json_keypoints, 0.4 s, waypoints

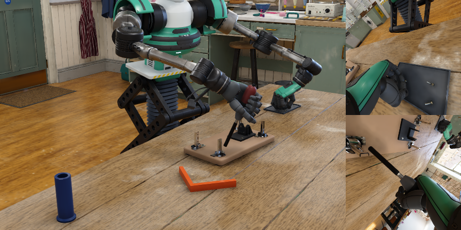R 756 -250 154, 90 9 -42, -27 88 -39, 0, tips 36 62 103, 20 36 70, 6 35 71, -9 31 68, -21 29 67. L 452 261 -2, -5 5 -100, 59 81 1, 0, tips 18 -40 106, 19 -53 107, 7 -44 65, -10 -41 59, -21 -41 53. Base. Camera 1612 -1290 594, -73 60 -31, 64 77 -1
{"right": {"points": [647.4, -261.0, 204.0, 758.5, -259.0, 157.7, 753.2, -241.4, 149.9], "thumb": [35.5, 62.4, 103.1], "index": [19.7, 35.7, 70.1], "middle": [5.5, 35.1, 70.5], "ring": [-8.9, 30.6, 68.2], "little": [-21.4, 28.8, 66.5]}, "left": {"points": [458.8, 255.8, 118.1, 458.2, 269.5, -1.5, 446.4, 253.4, -1.6], "thumb": [17.6, -40.4, 105.6], "index": [19.0, -53.4, 107.4], "middle": [6.7, -44.0, 65.1], "ring": [-9.6, -40.8, 58.6], "little": [-21.1, -40.6, 52.6]}, "base": [0.0, 0.0, 0.000]}

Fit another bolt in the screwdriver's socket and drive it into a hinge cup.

{"right": {"points": [647.3, -260.8, 205.1, 758.2, -258.9, 158.3, 752.8, -241.3, 150.5], "thumb": [34.6, 65.0, 101.7], "index": [20.6, 45.5, 58.9], "middle": [4.6, 41.2, 53.6], "ring": [-9.9, 39.6, 47.2], "little": [-22.1, 38.9, 44.5]}, "left": {"points": [458.4, 256.0, 120.4, 457.8, 269.7, 0.8, 446.0, 253.6, 0.7], "thumb": [18.5, -43.2, 104.6], "index": [19.4, -49.6, 105.4], "middle": [6.7, -45.0, 64.2], "ring": [-10.5, -41.5, 57.8], "little": [-20.9, -40.9, 52.1]}, "base": [0.0, 0.2, 0.000]}
